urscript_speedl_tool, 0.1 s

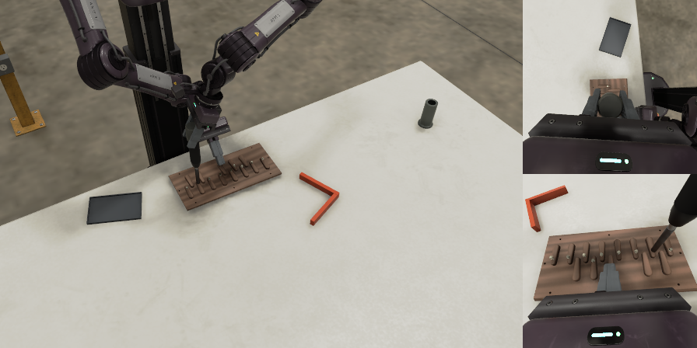R -121 1112 1075, 33 70 -63, -88 0 -47, 0. L -188 943 995, -41 90 -15, -36 0 93, 34. Base. Camera 1148, 0 74 68, 100 0 0

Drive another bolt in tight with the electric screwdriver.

speedl(in_tool([0.000, 0.000, 0.000, 0.00, 0.00, 0.00]), a=5) # right
rq_move(255) # right
speedl(in_tool([0.002, -0.001, 0.005, 0.00, 0.00, 0.00]), a=5) # left
rq_move(255) # left
set_base([0.000, 0.000, 0.00])
